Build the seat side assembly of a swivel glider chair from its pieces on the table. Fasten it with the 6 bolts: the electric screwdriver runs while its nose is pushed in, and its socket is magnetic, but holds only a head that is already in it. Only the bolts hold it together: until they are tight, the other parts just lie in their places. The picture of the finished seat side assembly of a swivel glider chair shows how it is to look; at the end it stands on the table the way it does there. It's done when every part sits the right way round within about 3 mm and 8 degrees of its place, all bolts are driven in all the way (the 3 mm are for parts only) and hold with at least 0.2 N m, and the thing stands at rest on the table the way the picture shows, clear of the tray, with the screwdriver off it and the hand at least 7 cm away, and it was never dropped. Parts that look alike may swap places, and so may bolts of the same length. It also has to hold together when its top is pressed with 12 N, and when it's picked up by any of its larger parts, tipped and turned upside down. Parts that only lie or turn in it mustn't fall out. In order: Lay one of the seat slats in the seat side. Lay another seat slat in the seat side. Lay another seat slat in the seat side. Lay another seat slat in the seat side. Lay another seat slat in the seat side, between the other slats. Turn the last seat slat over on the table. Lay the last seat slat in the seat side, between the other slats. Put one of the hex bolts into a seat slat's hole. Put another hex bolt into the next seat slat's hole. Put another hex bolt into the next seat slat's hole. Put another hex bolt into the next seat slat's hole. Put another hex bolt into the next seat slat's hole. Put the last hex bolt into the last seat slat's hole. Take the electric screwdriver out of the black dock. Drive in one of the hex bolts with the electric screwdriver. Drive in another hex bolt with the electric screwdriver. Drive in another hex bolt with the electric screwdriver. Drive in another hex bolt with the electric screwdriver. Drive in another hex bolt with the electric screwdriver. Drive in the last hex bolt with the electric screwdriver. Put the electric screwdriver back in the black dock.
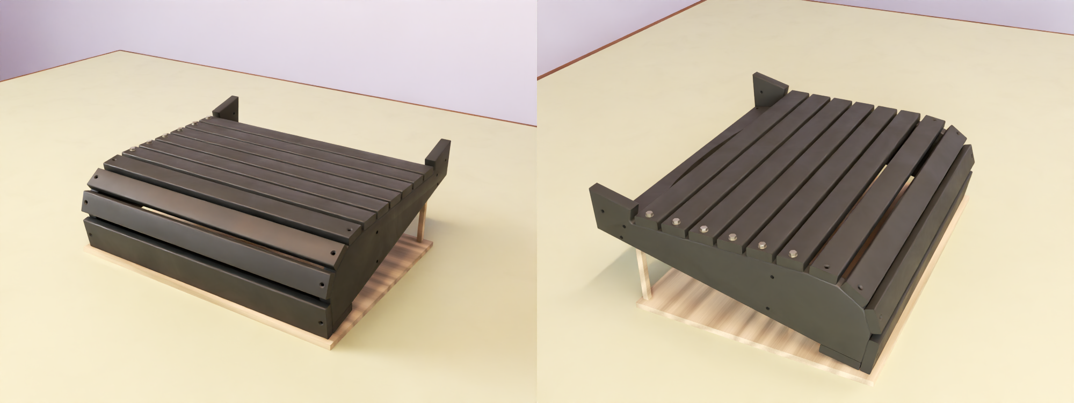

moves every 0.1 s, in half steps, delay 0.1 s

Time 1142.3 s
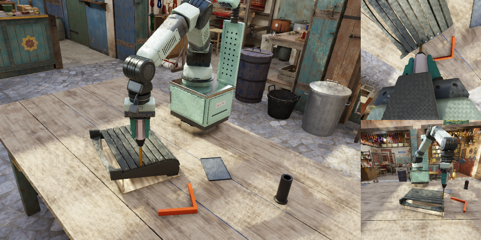C527 R472621451499600503599500512034e515526510

hold
hold
hold
hold
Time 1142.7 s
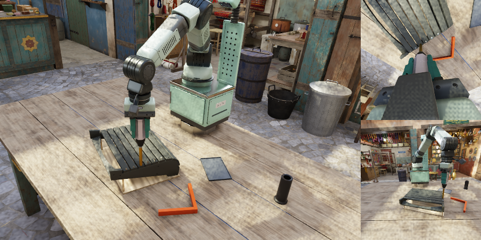C527 R472621451499600503599500512034e515526510

hold
R500506502
R500496502
R502488502
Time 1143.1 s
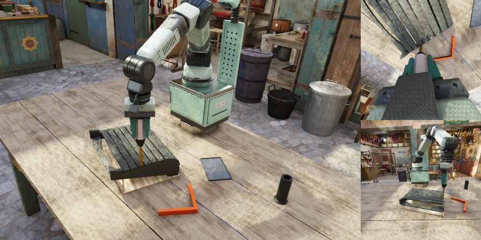C527 R472620451499600502599500512034e515526510

R506484504502492500500
R510478505502484498500
R516480507502474498500
R518486507500468500500
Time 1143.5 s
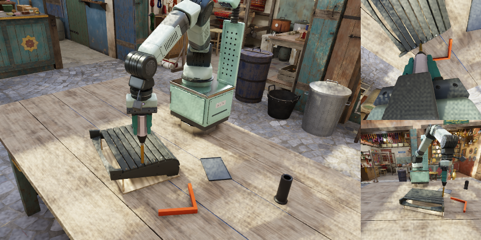C527 R474617452500600503598500520034e515524511

R518490507500468500500
R519496509500470500500
R515500509500476500500
R512500505500482500500
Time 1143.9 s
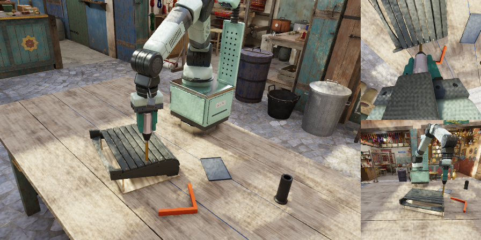C527 R478616454499600503591500542034e517521514

R506500504500490500500
R502498502500496500500
hold
hold
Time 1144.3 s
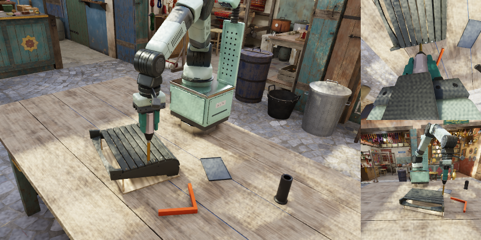C527 R479617455499600503588500548034e517519515

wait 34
R500500498
R498504496
R498506498
R498506500
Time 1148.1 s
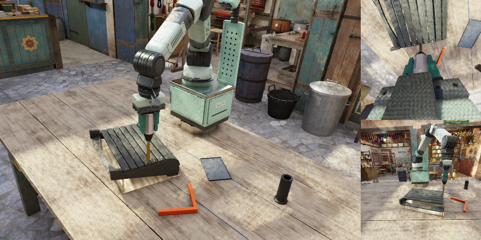C527 R479617454498600503588500548034e517520515

R498506502
R498504502
R498502502
R498502498
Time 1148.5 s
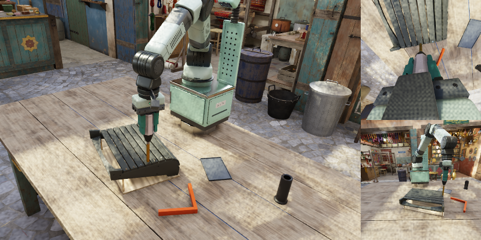C527 R479618454499600503588500548034e516520514

R498502496
R502502494
R506502498
R506500504
